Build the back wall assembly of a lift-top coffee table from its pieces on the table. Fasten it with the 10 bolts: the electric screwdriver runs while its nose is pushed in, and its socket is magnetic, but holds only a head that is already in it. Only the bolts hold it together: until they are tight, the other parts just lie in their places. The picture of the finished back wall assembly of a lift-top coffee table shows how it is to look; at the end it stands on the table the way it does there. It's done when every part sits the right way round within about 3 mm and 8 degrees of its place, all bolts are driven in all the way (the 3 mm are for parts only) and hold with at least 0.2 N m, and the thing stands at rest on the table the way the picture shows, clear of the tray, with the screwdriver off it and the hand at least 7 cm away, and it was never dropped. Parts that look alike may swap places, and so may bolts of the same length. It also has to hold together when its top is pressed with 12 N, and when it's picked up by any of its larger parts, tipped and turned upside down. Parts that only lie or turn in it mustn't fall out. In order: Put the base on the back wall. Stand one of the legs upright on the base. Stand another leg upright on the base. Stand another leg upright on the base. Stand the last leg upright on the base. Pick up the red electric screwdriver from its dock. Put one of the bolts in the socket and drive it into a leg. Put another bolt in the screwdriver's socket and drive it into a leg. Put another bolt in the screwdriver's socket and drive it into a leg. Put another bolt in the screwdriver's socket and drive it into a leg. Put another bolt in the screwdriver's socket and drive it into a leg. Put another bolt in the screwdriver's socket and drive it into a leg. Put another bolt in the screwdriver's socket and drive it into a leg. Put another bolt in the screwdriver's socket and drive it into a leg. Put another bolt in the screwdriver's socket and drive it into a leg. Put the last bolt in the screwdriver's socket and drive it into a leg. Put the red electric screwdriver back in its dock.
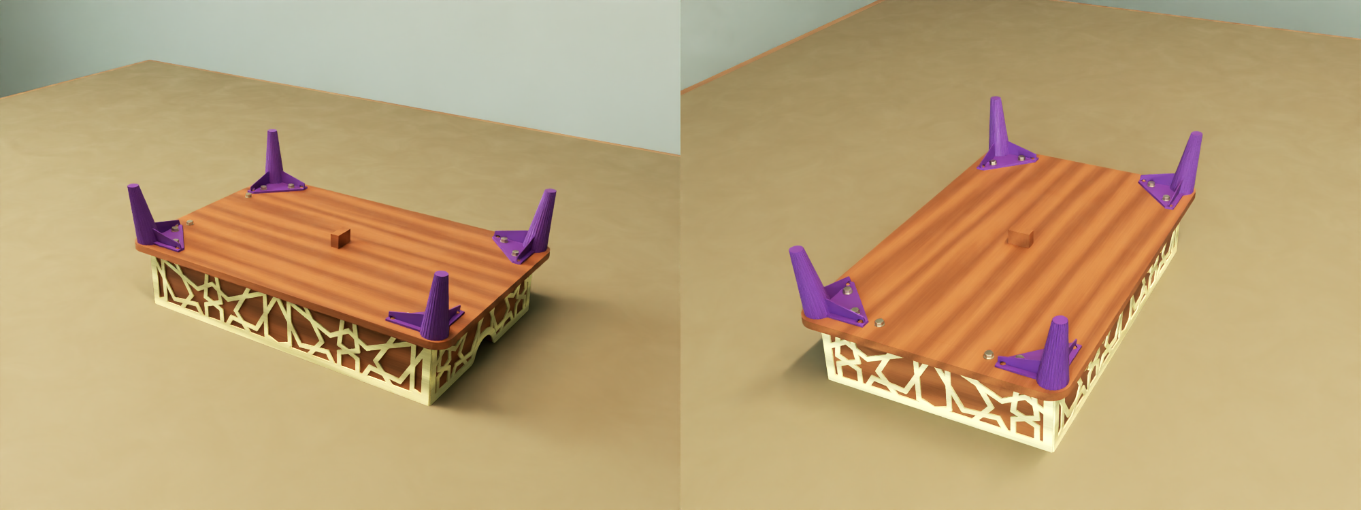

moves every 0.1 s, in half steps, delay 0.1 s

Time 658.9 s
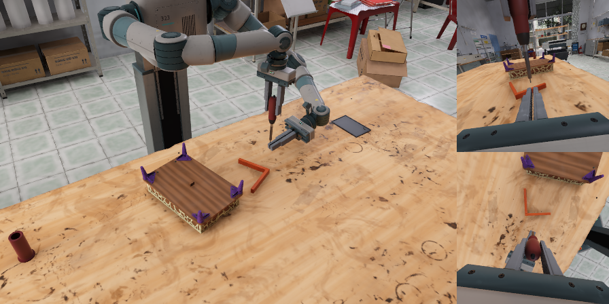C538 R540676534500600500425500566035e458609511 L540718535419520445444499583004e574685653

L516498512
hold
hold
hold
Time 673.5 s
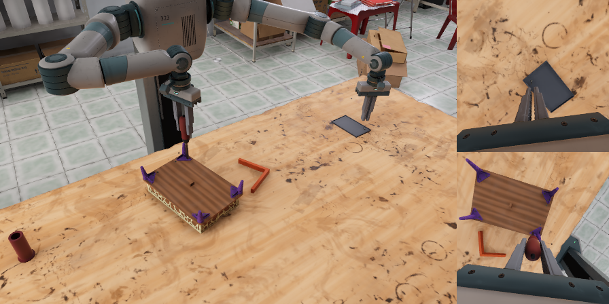C538 R462685515500600500419500559035e381618489 L650722591500600500400500495007e596640656

L497502498500498500503
L498512493500494500500
L497524490500490500500
L499530489500486500500
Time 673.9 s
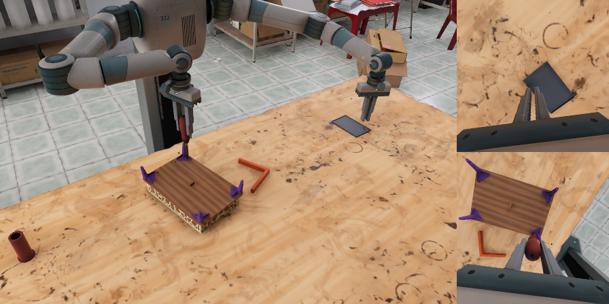C538 R462685515500600500419500559035e381618489 L650723590500600500400500494010e596640656

R496506499 L499532489500486500500
L500532487500484500500
L499526489500488500505
hold
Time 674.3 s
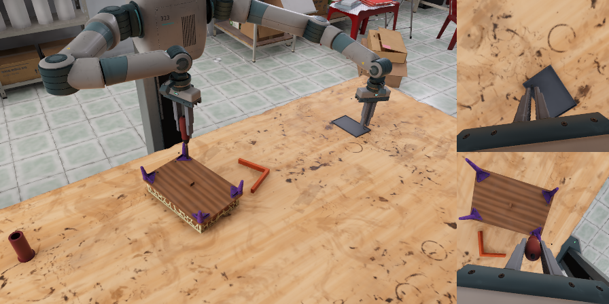C538 R462686515500600501419500559035e381618489 L650728588499600500401499486011e595643652

L498508496500496497497
R496506499
hold
L497498500500500500500
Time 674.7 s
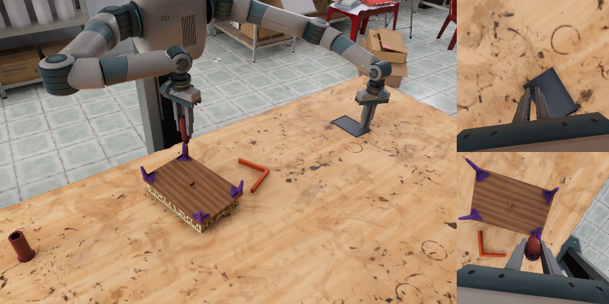C538 R462686515500600501419500559035e381618489 L650730587500600500401500484012e595644651

hold
L497496500
R496506499
hold
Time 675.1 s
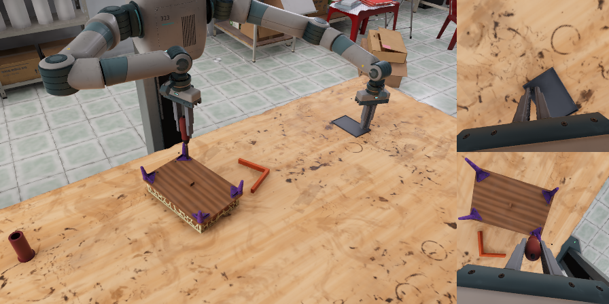C538 R462686515500600501419500559035e381618489 L650730587500600500401500484012e595644651

hold
hold
hold
R496506499
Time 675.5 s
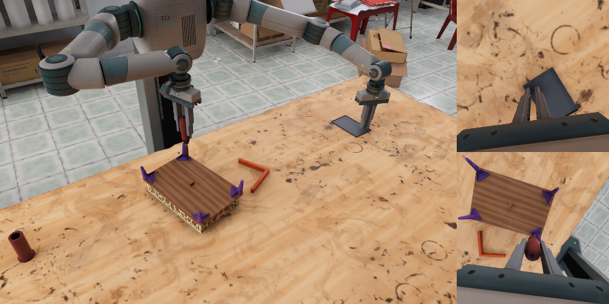C538 R462686515500600500419500559035e381618489 L650730588500600500401500484012e595644651

L497498500
hold
L497500500
L497502500
L497504500
R496506499
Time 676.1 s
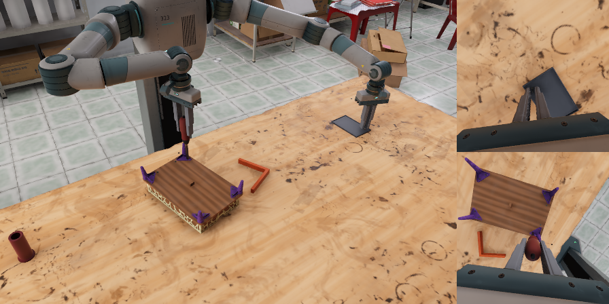C538 R462686515500600500419500559035e381618489 L650730588500600500401500484012e595644650

hold
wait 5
L494496498
L488498499
L482498497
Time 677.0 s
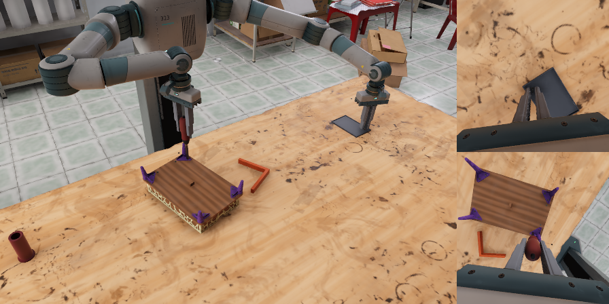C538 R462686515500600500419500559035e381618489 L650731588500600500401500484012e595645650

L478496498
L477496497
L477496497
L480496497
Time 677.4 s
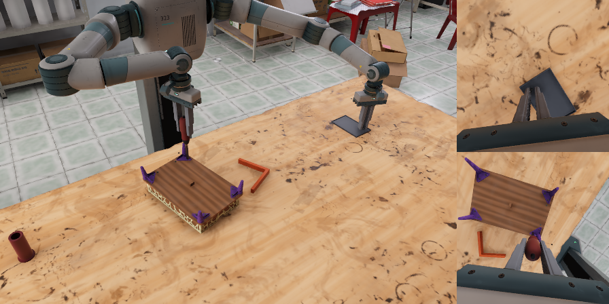C538 R462686515500600500419500559035e381618489 L648731587500600500401500484012e595644652

L480496497
R496506499 L478496498500500500503
L478496498
L480494500500500500496
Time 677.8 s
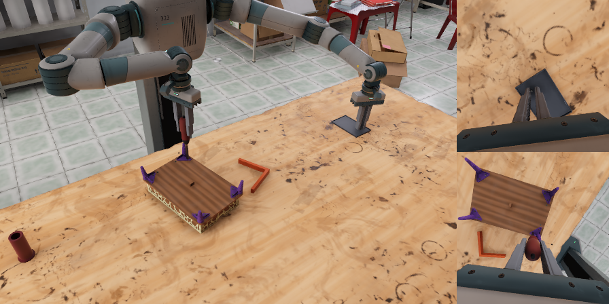C538 R462686515500600500419500559035e381618489 L645731587500600500401500484014e595644654

L484488498
L492480501
L496466505
L500456513
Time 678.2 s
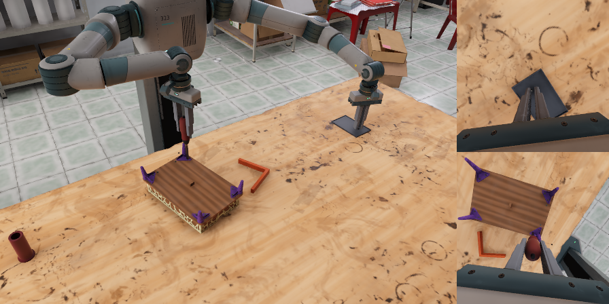C538 R462686515500600500419500559035e381618489 L643730586500600500401500484010e595644656

L501448521
L500454520500500500503
L498468516500500500503
hold
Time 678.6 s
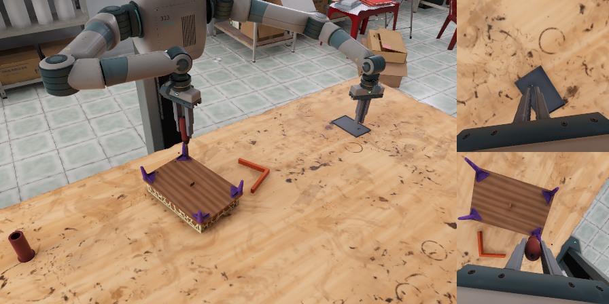C538 R462686515500600500419500559035e381618489 L643723589500600500401500484011e596641659

L498490503500500500496
hold
hold
hold
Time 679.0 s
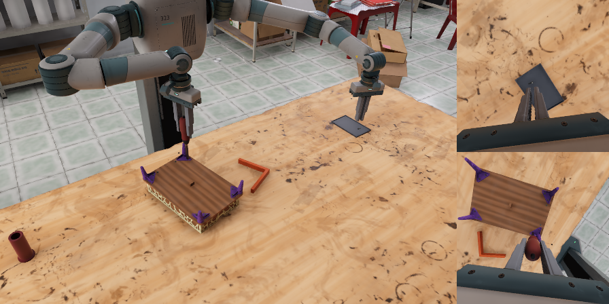C538 R462686515500600500419500559035e381618489 L643721590500600500401500484008e596640661

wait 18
R497504500
R497498500
R499496494502500504500
R507496485511500511500
R515500474522500517500
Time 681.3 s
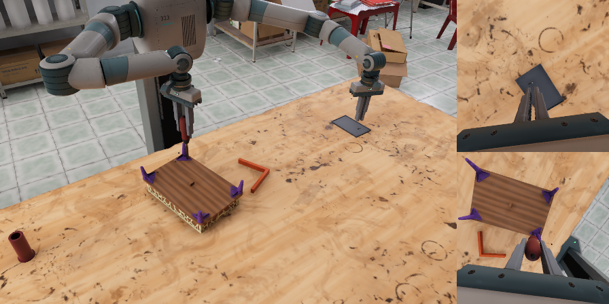C538 R462686515499600501419499559035e381618489 L643721590500600500401500484008e596640661

R520504468530500523500
R523506464533500526500
R523510464533500526500
R523512464533500526500
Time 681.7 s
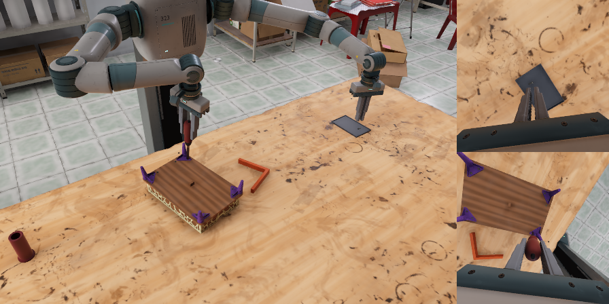C538 R466686510488598517421480557035e388619488 L643721590500600500401500484008e596640661

R523514464533500526500
R520510468530500523500
R516500477
R509486485e540490503
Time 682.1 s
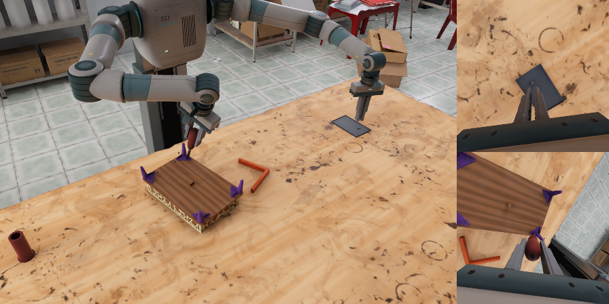C538 R469688505475590535425459552035e399622489 L643721590500600500401500484008e596640661

R503472492503498502500e522466502
R501466496e514456501
R500474497
hold
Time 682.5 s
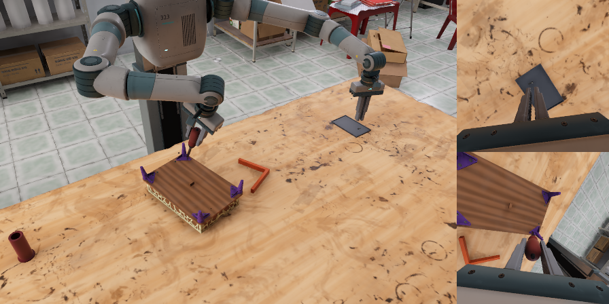C538 R470685503473589536425457550035e403619489 L643721590500600500401500484008e596639661

R498492499
L497498500
hold
R496496502
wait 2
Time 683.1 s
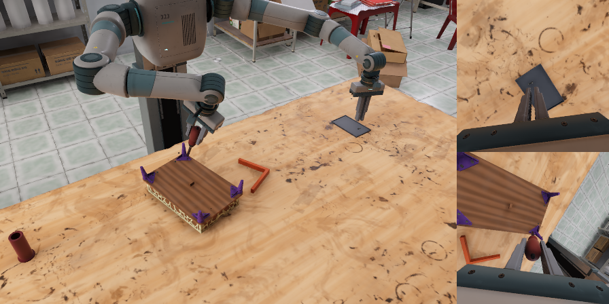C538 R470684503473589537425457550035e404617489 L643721590500600500401500484008e596639661

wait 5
R497496500
R502484504498494496500 L499496502500508500500
R511470509496486489500 L500496500500516500500
R530462520493474482500 L503496500501528498500
R550464534491466475500 L503496500501538498500
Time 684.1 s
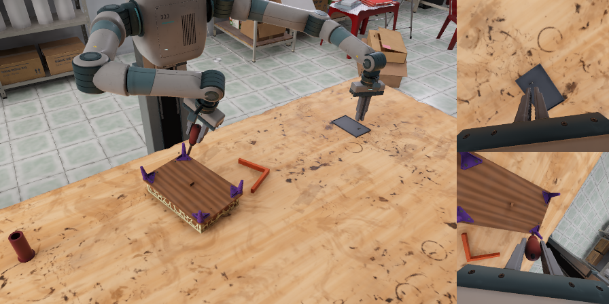C538 R471682504474590534422459548035e404616489 L643721590500600500401500488008e596639660

R567466541491460473500 L503494500501546498500
R576470546489458471500 L506494499501552498500
R577472547488458473500 L506494499501554498500
R576472549487456475500 L506494499501554498500
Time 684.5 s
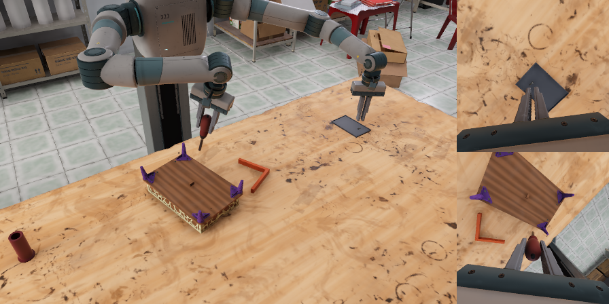C538 R481677509481595525409473533035e408613489 L644721589501600500401500512008e596639659

R575472550486456476500 L506494499501554498500
R578472553486456476500e562476515 L506494499501552498500
R578470553484454478500 L506494499501552498500
R579468551483454479500 L506496499501552498500
